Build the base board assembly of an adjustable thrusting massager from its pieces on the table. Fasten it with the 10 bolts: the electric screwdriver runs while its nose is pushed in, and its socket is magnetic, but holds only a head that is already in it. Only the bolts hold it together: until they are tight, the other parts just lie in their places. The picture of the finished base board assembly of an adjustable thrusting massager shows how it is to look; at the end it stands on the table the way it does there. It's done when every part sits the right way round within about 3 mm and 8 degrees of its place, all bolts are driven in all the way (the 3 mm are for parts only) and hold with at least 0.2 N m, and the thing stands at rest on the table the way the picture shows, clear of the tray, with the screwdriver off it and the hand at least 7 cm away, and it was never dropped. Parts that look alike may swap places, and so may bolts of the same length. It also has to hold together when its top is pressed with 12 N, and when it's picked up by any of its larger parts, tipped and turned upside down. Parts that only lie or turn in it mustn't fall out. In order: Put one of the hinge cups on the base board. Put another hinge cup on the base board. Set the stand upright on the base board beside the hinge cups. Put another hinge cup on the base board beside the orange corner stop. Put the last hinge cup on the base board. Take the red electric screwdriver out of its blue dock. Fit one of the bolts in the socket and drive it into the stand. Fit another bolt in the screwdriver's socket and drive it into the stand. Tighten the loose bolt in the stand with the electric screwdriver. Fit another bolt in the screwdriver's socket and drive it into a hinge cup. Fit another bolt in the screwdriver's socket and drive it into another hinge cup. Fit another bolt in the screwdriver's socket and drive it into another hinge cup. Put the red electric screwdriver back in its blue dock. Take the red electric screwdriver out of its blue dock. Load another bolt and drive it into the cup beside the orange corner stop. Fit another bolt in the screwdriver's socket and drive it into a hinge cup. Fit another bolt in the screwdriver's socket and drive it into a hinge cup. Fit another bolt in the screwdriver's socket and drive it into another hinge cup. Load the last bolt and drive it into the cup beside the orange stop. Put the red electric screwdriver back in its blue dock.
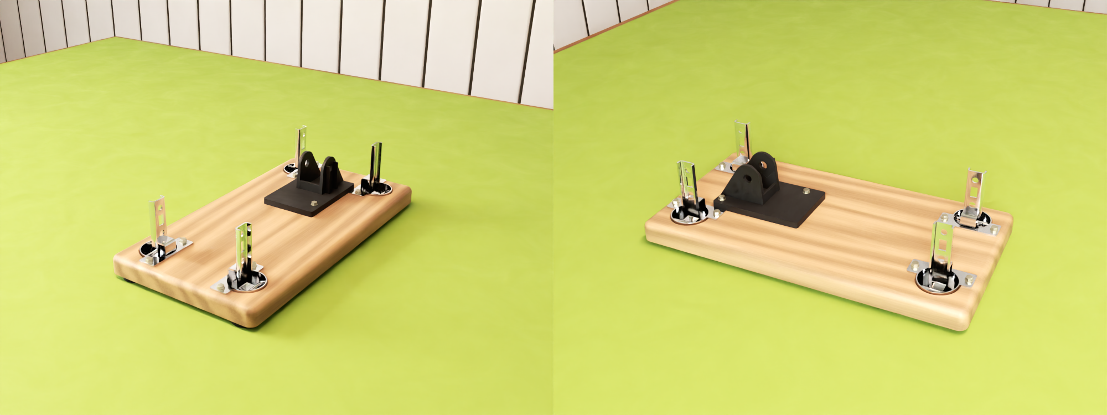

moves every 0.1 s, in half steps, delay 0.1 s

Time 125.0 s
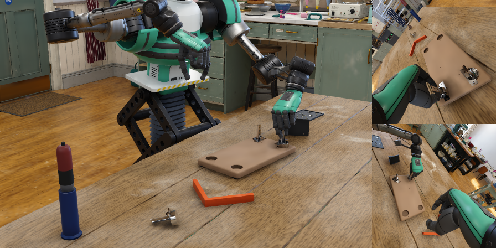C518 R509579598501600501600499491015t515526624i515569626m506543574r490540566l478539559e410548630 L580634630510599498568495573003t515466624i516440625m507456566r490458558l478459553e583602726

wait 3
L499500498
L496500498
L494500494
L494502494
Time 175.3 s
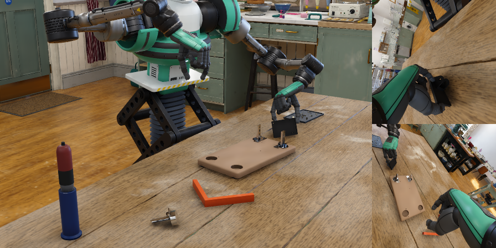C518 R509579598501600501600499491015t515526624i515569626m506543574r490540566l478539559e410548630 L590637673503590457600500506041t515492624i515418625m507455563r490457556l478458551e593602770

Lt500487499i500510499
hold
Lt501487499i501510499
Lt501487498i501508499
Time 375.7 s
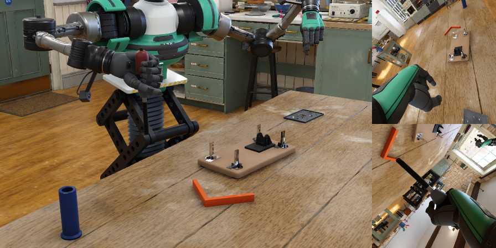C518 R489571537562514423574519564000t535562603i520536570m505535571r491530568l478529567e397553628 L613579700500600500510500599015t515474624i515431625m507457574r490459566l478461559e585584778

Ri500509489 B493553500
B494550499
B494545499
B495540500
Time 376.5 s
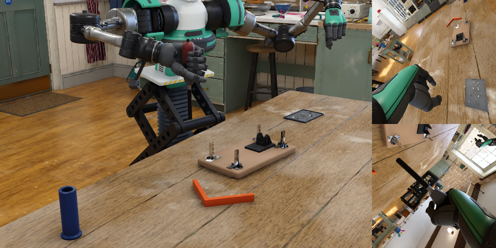C518 R516571565562514423575520564000t535562603i520536570m505535571r491530568l478529567e423553656 L640580728500600499510501599015t515474624i515431625m507457574r490459566l478461559e611584805

hold
Rm499506481
hold
hold
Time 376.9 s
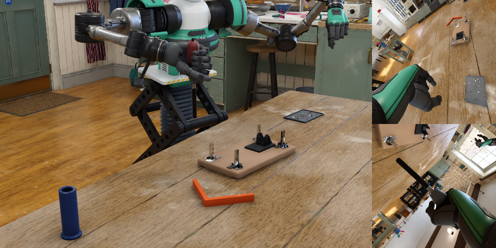C518 R518571567562514423575520564000t535562603i520536570m505535571r491530568l478529567e425553658 L642579730500600499510501599015t515474624i515431625m507457574r490459566l478461559e614584808

hold
hold
hold
hold
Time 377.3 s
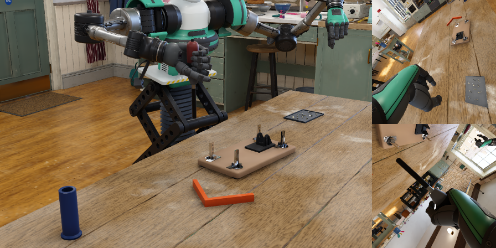C518 R518571567562514423575519564000t535562603i520536570m505535571r491530568l478529567e426553658 L642579730500600499510500599015t515474624i515431625m507457574r490459566l478461559e614584808

hold
hold
hold
hold
hold
hold
hold
Rm500506482
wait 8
R510498506502498499500
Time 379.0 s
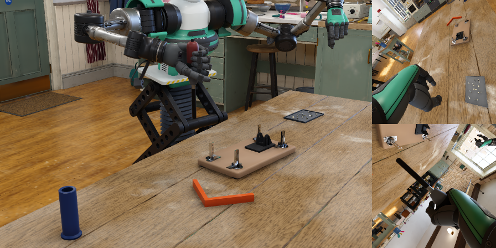C518 R517571567562514423575519564000t535562603i520536570m506535571r491530568l478529567e425553658 L642579730500600500510500599015t515474624i515431625m507457574r490459566l478461559e614584808

R541500520508492493500
R590506545519482485500
R637512576530474476500
R674518608542466469500
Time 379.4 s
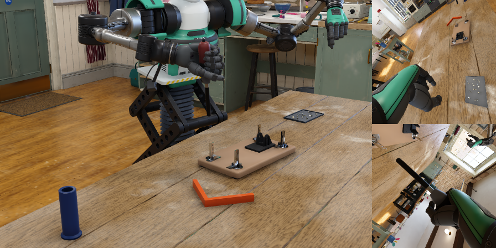C518 R531572573570516430570507571000t535562603i520536570m506535571r491530568l478529567e429553656 L641579730501600500510500599015t515474624i515431625m507457574r490459566l478461559e614584808

R688520637553460463500
R684518653560458464500e597548477
R663514658563462469500
R636508650558466476500i499509488e587544495
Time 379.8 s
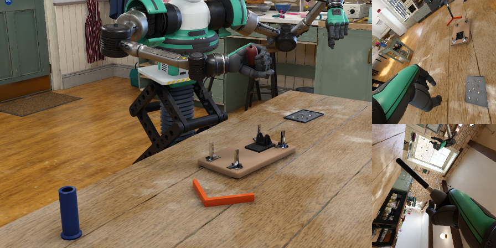C518 R570577604590517460544462581000t535562603i520536570m506535571r491530568l478529567e447562650 L642579730500600500510500599015t515474624i515431625m507457574r490459566l478461559e614584808

R604504627547472482500r499510481
R567498590533482488500
R533500550519490496500i500509488
R510498517
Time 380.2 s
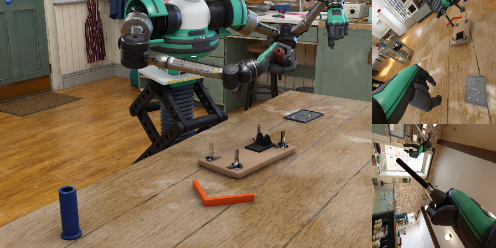C518 R590578628597516481525434571000t535562603i519536570m506535571r491530568l478529567e462570650 L642579730500600500510500599015t515474624i515431625m507457574r490459566l478461559e614584808

Rm499506482
hold
R498498501498500501500
hold
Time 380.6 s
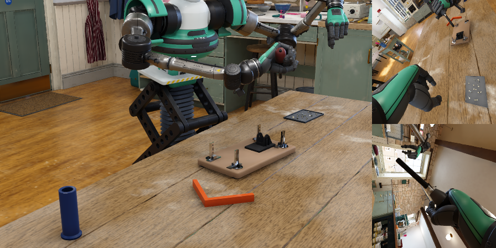C518 R591578629597516483524433570000t535562603i519536570m505535571r491530568l478529567e463571650 L642579730500600500510500599015t515474624i515431625m507457574r490459566l478461559e614584808

hold
hold
hold
hold
hold
hold
hold
hold
hold
Rm500506482
Ri501509488
hold
hold
hold
hold
hold
hold
hold
hold
Ri500509488
hold
hold
hold
hold
hold
hold
hold
hold
hold
hold
Ri499509489
hold
hold
hold
hold
Rr499510482
Ri500509489
hold
Rm499506482
hold
hold
hold
hold
hold
hold
hold
Ri501509489
Rr498510481
hold
hold
Rr499510481
hold
hold
hold
hold
hold
hold
hold
Rm500507482
Ri500509488
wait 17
Rl501509477 L497500499
L494502497502496503500
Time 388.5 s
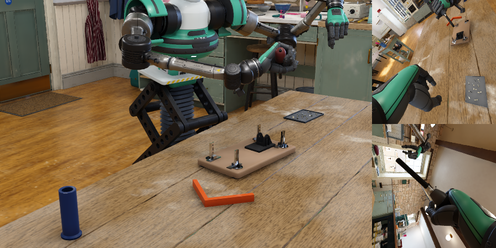C518 R591578629597516482524433571000t535562603i520536570m506535571r491530568l478529567e463571650 L642579730500600500510500599015t515474624i515431625m507457574r490459566l478461559e614584808

L488504491506492506500
L482506485508490509500
L476510479510486513500e506494490
L472512475512482514500
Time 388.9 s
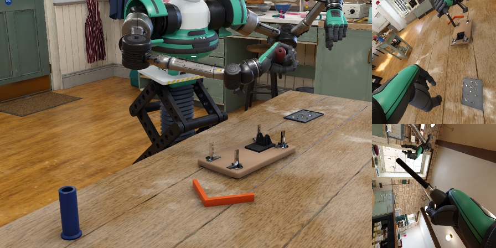C518 R591578629597516482524433571000t535562603i520536570m506535571r491530568l479529567e463571650 L639581727495600504505497600015t515474624i515431625m507457574r490459566l478461559e614584806

Ri499509489 L466514473516478516500e508488486
L463518471519474517500e508486486
L457522469522468518500e509486483
L454524468523464517500e508486482
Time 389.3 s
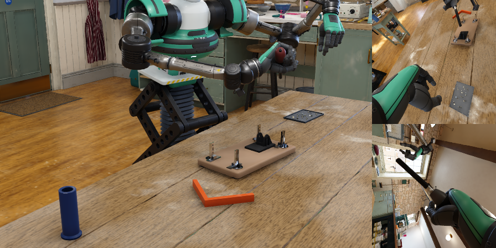C518 R591578629597516482524433571000t535562603i519536570m506535571r491530568l479529567e463571650 L631584722481597514488483598015t515474624i515431625m507457574r490459566l478461559e616582803

L453528467525460516500e510484481
Rr499510480 L453530469526456513500e510482481
Ri500509489m499507483 L452536472527452510500e510482481
Re502492499 L456536475527448508500e508478482
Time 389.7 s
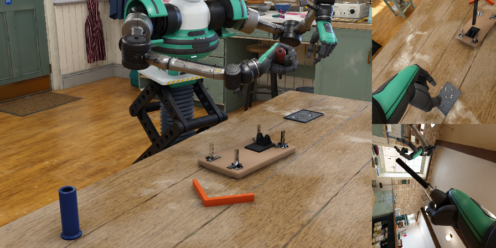C518 R591578629597516482524433571000t535562603i519536570m506535571r491530568l479529567e463571650 L620591715465591524463463585015t515474624i515431625m507457574r490459566l478461559e618579799

L459540480527442503500e508476482
Rl500509478 L463544484525440500500e508476482
L468548488525438495500e508476482
L475548493525436491500e506472483
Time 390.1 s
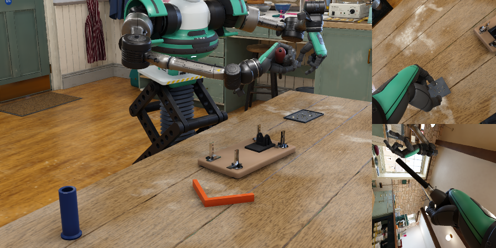C518 R591578629597516482524433571000t535562603i519536570m505535571r491530568l478529567e463571650 L612600711453585524434449554015t515474624i515431625m507457574r490459566l478461559e620574795

L482550501522434485500e505472485
Ri501509489 L490550510518434483500e507472489
L497548515516436479500e506472490
L506546519514438476500e503472489
